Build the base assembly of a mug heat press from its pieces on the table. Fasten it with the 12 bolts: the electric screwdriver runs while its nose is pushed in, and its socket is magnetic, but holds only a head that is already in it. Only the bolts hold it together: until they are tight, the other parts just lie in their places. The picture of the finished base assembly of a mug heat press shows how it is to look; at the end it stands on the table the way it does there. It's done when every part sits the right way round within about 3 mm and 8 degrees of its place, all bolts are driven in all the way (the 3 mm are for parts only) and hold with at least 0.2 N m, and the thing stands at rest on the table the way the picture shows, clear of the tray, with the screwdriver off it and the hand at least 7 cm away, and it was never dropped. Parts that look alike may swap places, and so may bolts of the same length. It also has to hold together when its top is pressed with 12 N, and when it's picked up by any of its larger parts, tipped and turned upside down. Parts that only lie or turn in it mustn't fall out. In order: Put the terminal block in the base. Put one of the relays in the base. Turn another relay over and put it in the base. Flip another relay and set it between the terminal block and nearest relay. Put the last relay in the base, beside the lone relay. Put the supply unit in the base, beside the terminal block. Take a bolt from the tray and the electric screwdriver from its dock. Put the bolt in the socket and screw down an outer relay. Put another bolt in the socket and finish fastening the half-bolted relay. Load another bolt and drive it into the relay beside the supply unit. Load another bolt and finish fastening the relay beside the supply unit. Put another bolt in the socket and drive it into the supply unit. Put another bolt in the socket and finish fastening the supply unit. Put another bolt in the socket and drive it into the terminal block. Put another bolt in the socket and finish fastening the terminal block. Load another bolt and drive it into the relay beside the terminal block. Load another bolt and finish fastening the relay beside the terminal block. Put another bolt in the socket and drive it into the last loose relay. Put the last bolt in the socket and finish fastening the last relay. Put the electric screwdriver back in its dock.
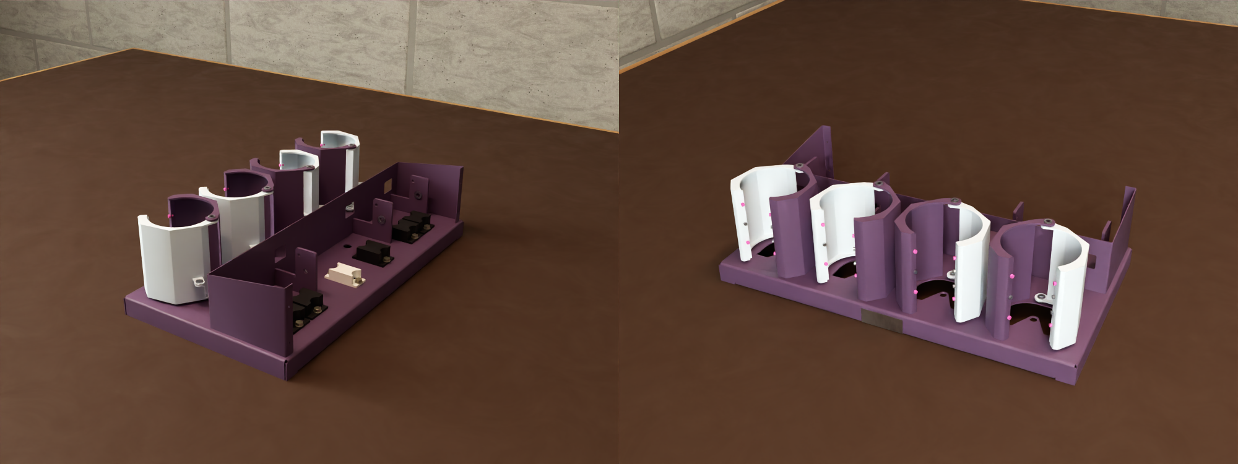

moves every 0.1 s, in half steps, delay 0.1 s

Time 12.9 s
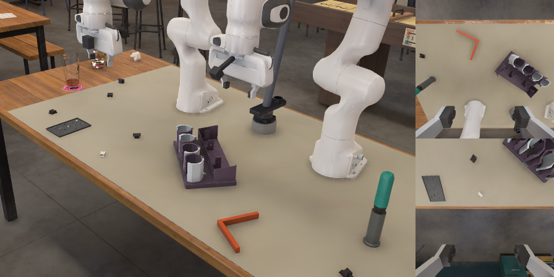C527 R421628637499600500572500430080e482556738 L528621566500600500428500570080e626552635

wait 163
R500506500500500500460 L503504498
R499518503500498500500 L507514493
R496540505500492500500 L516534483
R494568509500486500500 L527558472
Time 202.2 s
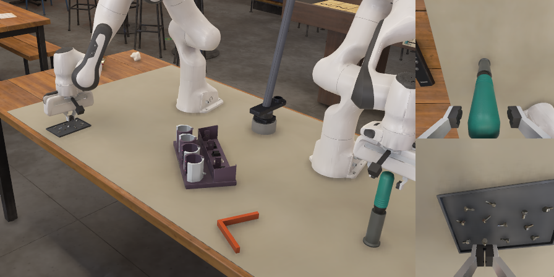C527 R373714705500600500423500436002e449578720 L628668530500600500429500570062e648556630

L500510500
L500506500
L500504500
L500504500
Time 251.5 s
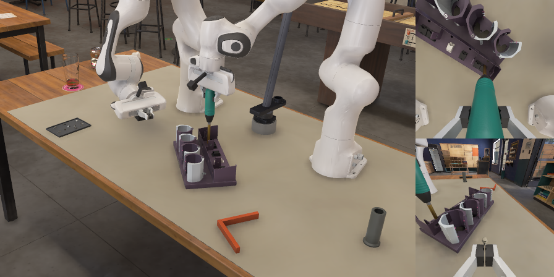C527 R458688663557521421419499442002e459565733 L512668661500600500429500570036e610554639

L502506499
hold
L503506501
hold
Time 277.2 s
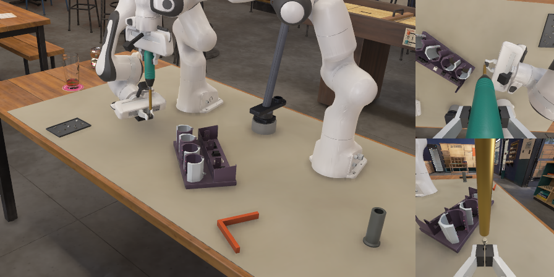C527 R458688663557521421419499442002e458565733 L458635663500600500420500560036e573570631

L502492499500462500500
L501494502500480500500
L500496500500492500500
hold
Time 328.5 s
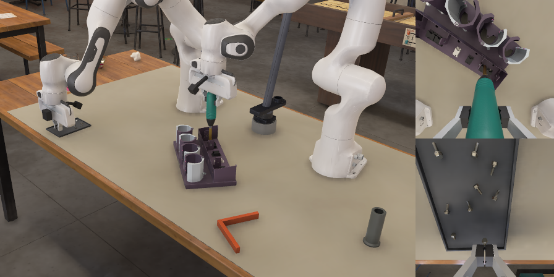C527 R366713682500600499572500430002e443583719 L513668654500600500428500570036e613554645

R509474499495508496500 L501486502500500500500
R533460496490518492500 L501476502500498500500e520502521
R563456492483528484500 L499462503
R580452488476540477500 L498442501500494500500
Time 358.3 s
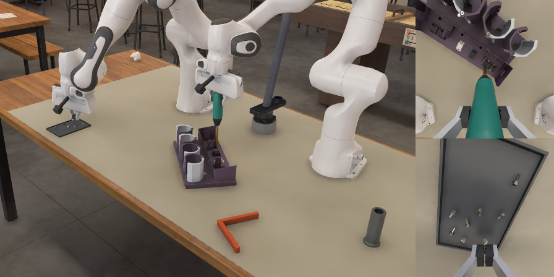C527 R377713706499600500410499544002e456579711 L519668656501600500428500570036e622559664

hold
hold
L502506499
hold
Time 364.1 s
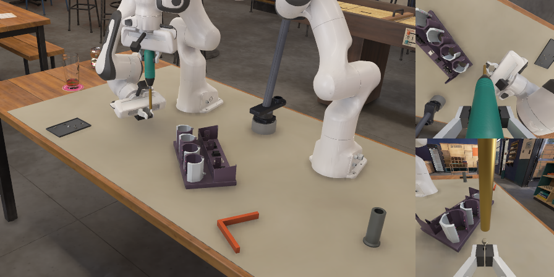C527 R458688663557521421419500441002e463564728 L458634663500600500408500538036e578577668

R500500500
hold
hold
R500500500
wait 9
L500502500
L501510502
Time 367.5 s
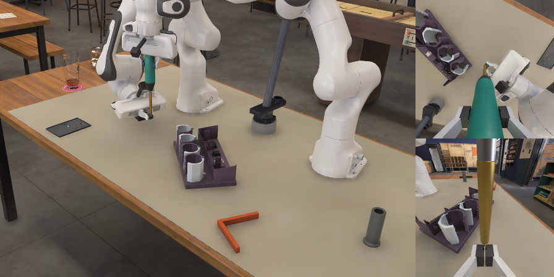C527 R458688663557522421419500442002e463565728 L458639663500600500409500542036e578577669

L498500501500556500500e499490484
L500500500501556502500
L500500500503556501500
L500500500502554499500
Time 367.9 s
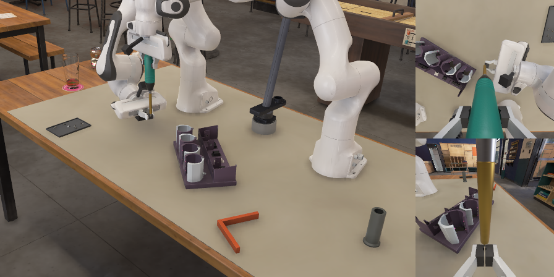C527 R458688663557522421419500442002e463565728 L458639663500600500434500575036e578576666

L498500501500554500500
L500498500501554502500
L500498500501556502500
L500498500501556502500e499492484
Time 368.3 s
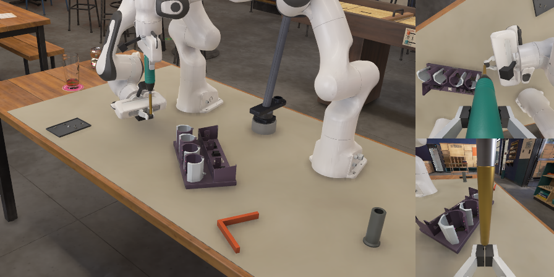C527 R458688663557522421419500442001e463564728 L458639663500600500469500595036e577575665

L499498503500554500500
L500498500502536499500
L500500500503514501500
L501500502501502502500
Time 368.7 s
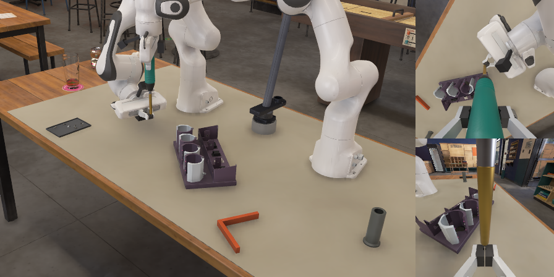C527 R459688663557522421419500442001e463565728 L458639663500600500506500600036e577574662

hold
hold
hold
hold
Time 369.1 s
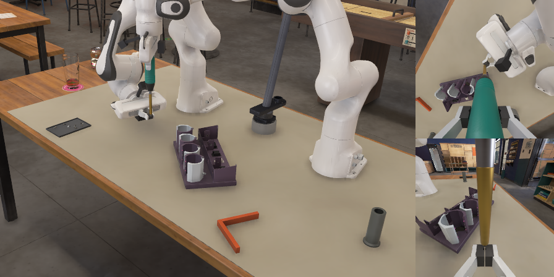C527 R458688663557522421419500442001e463565728 L458640663500600500507500600036e578573662

hold
hold
hold
hold
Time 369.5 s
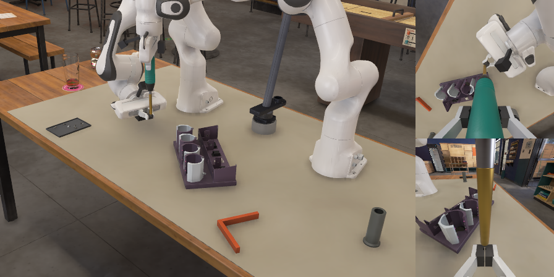C527 R458688663557522421419500442001e463565728 L458640663500600500507500600036e578573662

hold
hold
hold
hold
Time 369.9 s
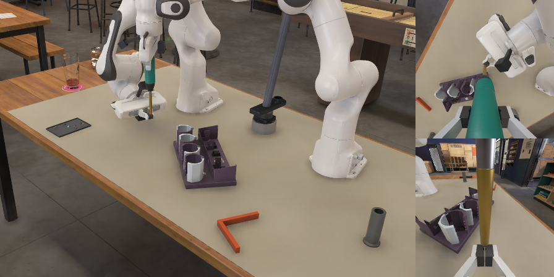C527 R458688663557522421419500442001e463565728 L458640663500600500507500600036e578573662

hold
hold
hold
hold
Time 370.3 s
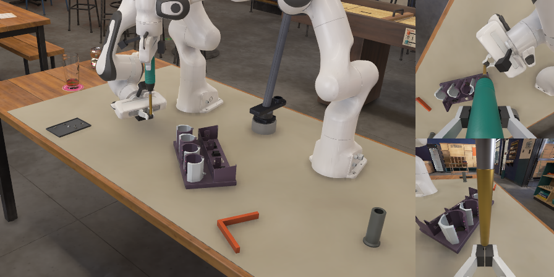C527 R458688663557522421419500442001e463565728 L458640663500600500507500600036e578573662

hold
hold
hold
hold
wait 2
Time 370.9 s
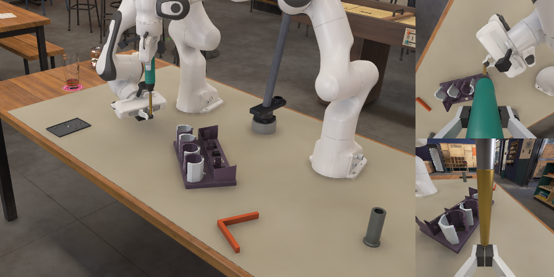C527 R458688663557522421419500442001e463565728 L458640663500600500507500600036e578573662

hold
hold
hold
hold
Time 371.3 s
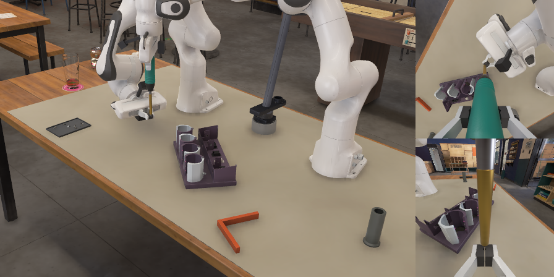C527 R458688663557522421419500442001e463565728 L458640663500600500507500600036e578573662

hold
hold
hold
hold
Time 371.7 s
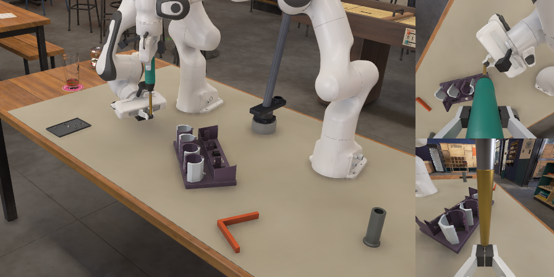C527 R458688663557522421419500442001e463565728 L458640663500600500507500600036e578573662

R500502500500500500515
R500502500500500500507
hold
hold
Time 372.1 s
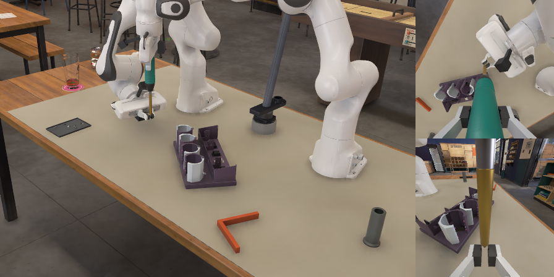C527 R458688663557522421419500442006e463565728 L458640664500600500507500600036e578573662

hold
R492498510503500501500
R482494525508500505505
R464494544517500513500
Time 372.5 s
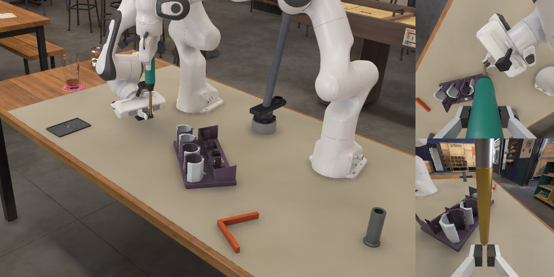C527 R457688664557523421419500442006e463564728 L458640664500600501507499600036e578573662

R448496556526500519500 L502496499
R423508555538500528500 L511496495500498500500
R405520544546498537500 L526496489500494500500
R403524529542488549500 L550494478500482500500
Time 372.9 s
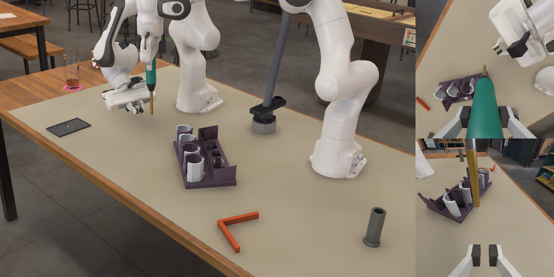C527 R442689676549553431419499441011e469559737 L460640662500600501505499600036e580571662

R410524522534476559500 L574492471500468500500e564448467
R419520517525462562500 L588488467500454500500
R428518516517452562500 L594488465499444498500
R438516515513448555500 L593490464501440497500e574448391
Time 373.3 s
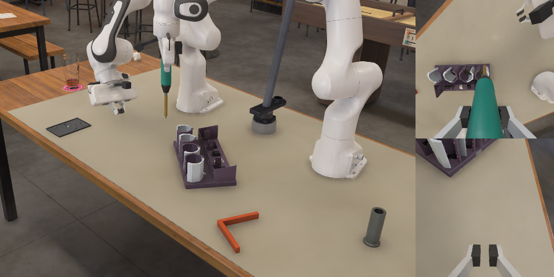C527 R426693680536579451436483425011e470559737 L475638657499600500479499598036e591563656

R446512515510446550500 L589496461501440497500
R447512514510440546500 L591502460501444497500e556480320
R447514514510436543500 L595506463501450497500
R449516513511432540500 L589514466502464499500
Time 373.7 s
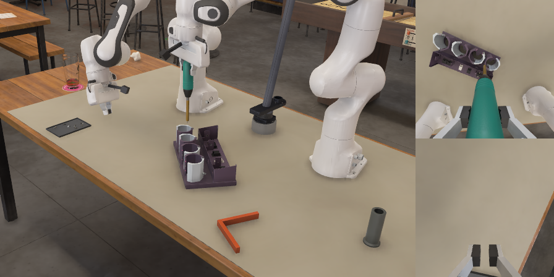C527 R414696684523592469481473405011e469560734 L494639649500600499439500579036e605554626

R448514511509430537500 L583538467502478499500
R450516510507428531500 L570562473
R449516513507426526500 L556574477e526506477
R447518514506424522500 L539572483
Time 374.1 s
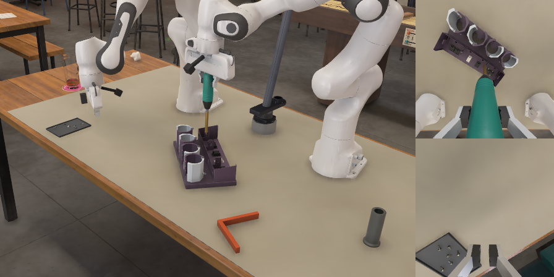C527 R402700687510598485544482412011e465563729 L512651642500600500429499570036e618557605

R447518514507424519500 L524564490
R446522515507424515500 L511550495
R440524513506424513500 L503536498
R435534517507428512500 L499516498
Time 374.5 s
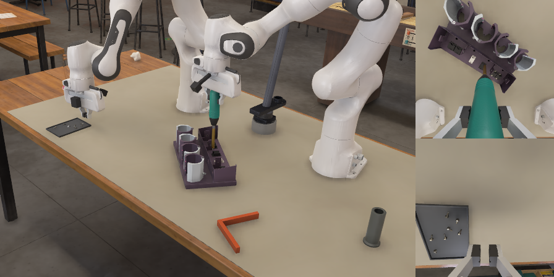C527 R391703689505600494583492444011e460567727 L515662641500600500429500570036e617557606

R435540517506434510500 L500504500
R447536516504454507500 L500498500
R461522510503474505500
R480510503502490503500
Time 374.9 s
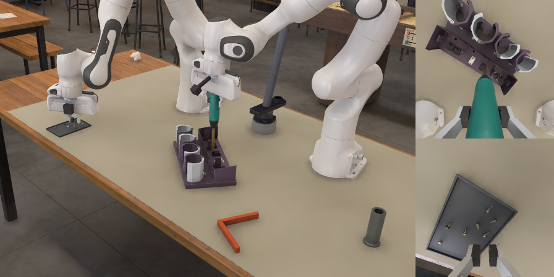C527 R378711692500600500599500485011e449575724 L515663640500600500429500570036e615556607

hold
R499502503498500501500
hold
R500500500
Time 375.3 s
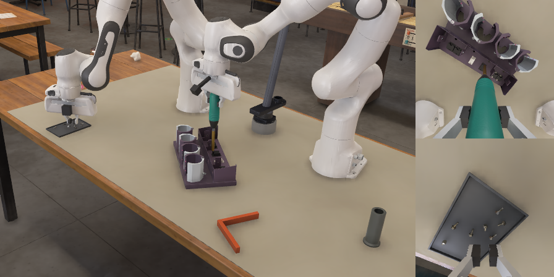C527 R377711693499600500599500486011e448575724 L515663640500600500429500570036e615556607

hold
hold
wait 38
R500500504
R503504512 L500502500
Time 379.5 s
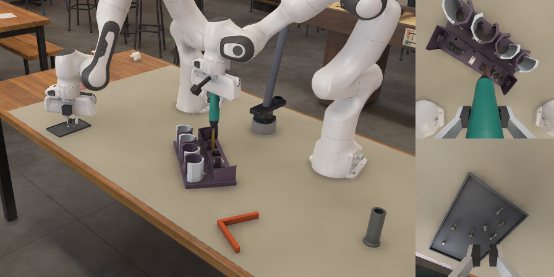C527 R377711693499600499599501486011e448575724 L515663640500600500429500570036e615556607

R504508521 L499506498
R504510526 L501506497
R507510526 L499504498
R504512518 L499504498
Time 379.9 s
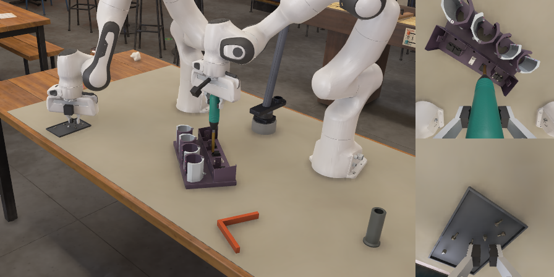C527 R378713697499600499599501486011e448575725 L515664640500600500429500570036e615556608

R504512510 L498504501
R502510503 L500502500
R501506502 L500502500
R498504501
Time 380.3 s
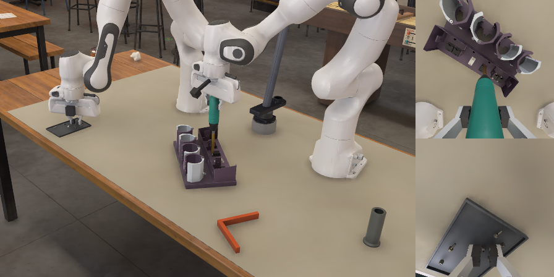C527 R378715699499600499599501486011e447576725 L515666640500600500429500570036e614556609

R498504501
R497504499
R499504498
hold
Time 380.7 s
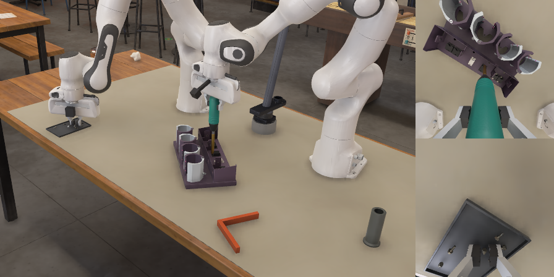C527 R378716699499600499599501486011e446577725 L515666640500600500429500570036e614556609

hold
R500500500500500500495
hold
hold
hold
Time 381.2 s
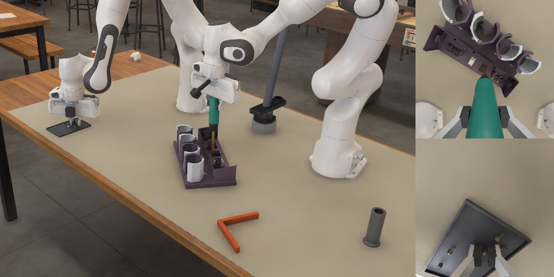C527 R378716699499600499599501486006e446577725 L515666640500600500429500570036e614556609

hold
R500500500500500500497
R500496500
R501488502
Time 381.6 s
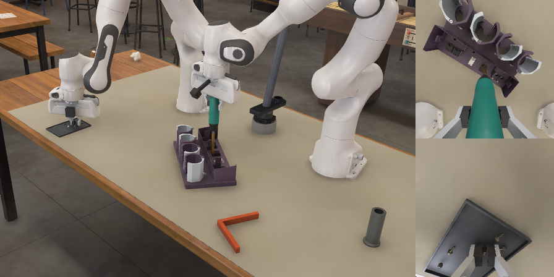C527 R378716699499600499599500486006e446577725 L515666640500600500429500570036e614556609

R500482507
R497486521
R494496532
R493504530
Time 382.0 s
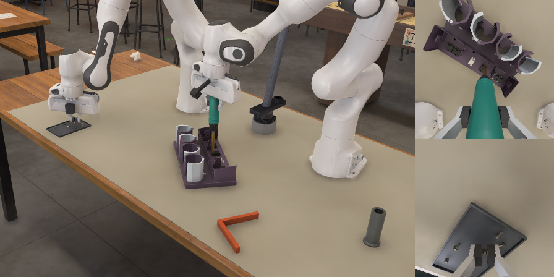C527 R378713702499600500599501486006e447575727 L515666640500600500429500570036e614556609

R494508518
R498510508
R499510503
R500508500
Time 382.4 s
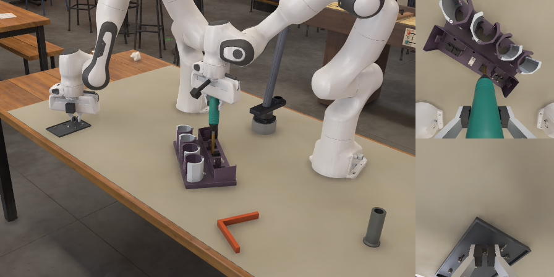C527 R377715706499600499599500486006e446575728 L515666640500600500429500570036e614556609

R500506500
R500504500
R498502501500500500505
hold
